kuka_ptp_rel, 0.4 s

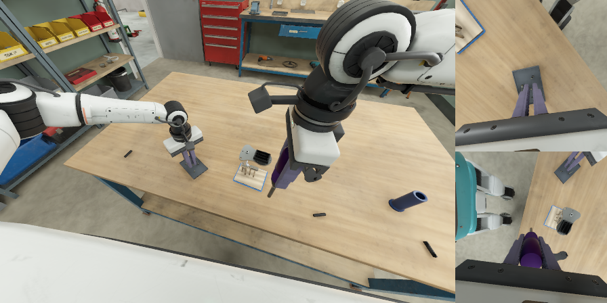R joints 106 30 -89 119 -74 91 -1, 341 -79 268, 0 1 -100, 100 -1 0, 37. L joints 86 42 -111 92 -94 66 -79, 480 229 36, 0 0 -100, -76 65 0, 10. Torso joints 374. Base. Head 10 51. Camera 145 13 577, 61 11 -78, 17 -98 0

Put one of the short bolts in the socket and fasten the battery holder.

R: GRIP(0.0)
L: PTP_REL {A1 -0.01, A2 0.25, A3 0.12, A4 -0.01, A5 0.03, A6 0.07, A7 -12.70}
